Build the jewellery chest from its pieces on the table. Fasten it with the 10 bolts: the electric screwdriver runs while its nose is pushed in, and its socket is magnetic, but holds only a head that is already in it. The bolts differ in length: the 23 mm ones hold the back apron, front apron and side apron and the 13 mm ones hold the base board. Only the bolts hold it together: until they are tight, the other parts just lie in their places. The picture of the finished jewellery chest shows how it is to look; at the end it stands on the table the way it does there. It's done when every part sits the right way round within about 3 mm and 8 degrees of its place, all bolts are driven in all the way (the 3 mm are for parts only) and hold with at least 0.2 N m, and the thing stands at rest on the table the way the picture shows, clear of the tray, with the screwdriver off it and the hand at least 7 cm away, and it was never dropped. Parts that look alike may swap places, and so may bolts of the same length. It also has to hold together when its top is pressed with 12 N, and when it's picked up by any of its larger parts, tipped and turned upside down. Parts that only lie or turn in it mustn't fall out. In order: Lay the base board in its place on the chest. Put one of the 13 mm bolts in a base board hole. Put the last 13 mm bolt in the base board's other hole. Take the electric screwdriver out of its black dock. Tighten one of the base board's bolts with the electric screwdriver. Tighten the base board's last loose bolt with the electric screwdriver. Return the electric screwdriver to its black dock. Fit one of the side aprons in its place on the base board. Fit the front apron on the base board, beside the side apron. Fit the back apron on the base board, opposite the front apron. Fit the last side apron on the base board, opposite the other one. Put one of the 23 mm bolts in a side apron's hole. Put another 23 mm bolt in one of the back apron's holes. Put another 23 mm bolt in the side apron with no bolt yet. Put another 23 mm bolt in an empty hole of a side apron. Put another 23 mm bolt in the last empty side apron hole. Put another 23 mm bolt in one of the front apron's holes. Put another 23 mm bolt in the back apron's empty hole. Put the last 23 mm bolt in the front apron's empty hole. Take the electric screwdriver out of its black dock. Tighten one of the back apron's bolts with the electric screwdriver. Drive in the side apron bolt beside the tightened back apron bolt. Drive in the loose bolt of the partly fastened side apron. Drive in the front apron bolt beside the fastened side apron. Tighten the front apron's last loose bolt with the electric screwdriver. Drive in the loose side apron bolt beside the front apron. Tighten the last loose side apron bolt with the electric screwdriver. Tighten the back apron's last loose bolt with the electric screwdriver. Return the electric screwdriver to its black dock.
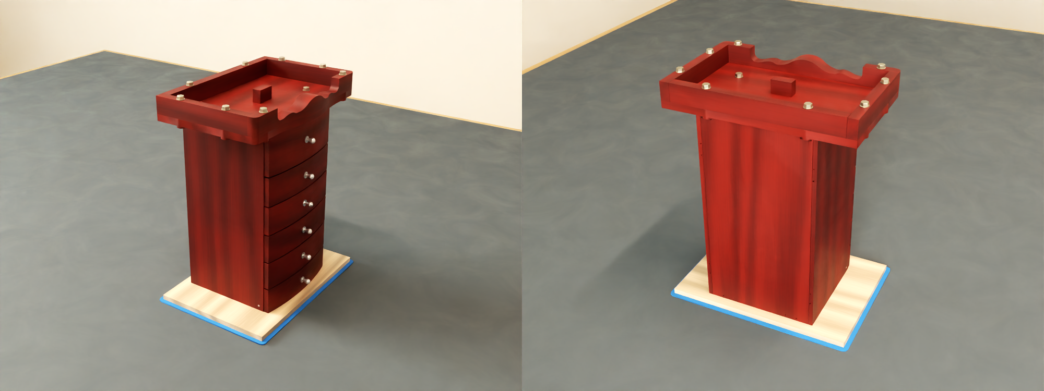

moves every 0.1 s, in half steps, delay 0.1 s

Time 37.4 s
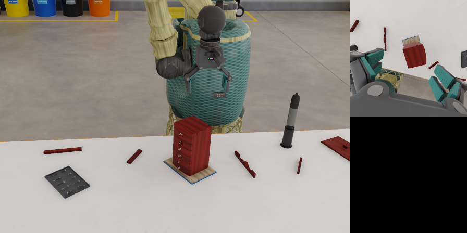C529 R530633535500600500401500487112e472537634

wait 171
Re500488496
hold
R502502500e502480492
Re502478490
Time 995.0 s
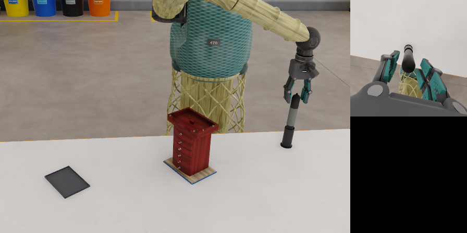C529 R622657580500600499400500495054e512550571

R502428500
R500432500e484472511
R500440500
R500464500
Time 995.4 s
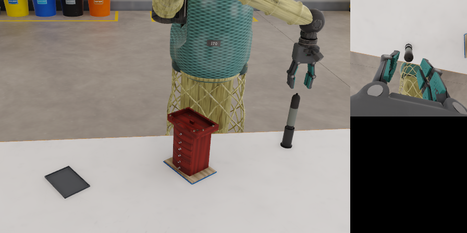C529 R622641580500600499400500495054e509543574

R500486500
hold
hold
hold
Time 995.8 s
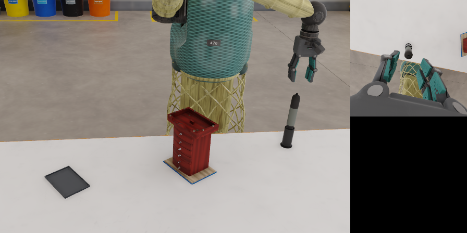C529 R622636580500600499400500495054e508541575

hold
hold
hold
hold
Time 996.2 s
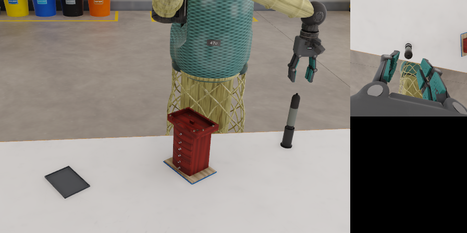C529 R622636580500600499400499495054e508541575

hold
hold
hold
hold
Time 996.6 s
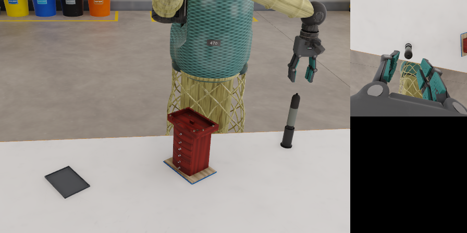C529 R622636580500600499400499495054e508541575

done
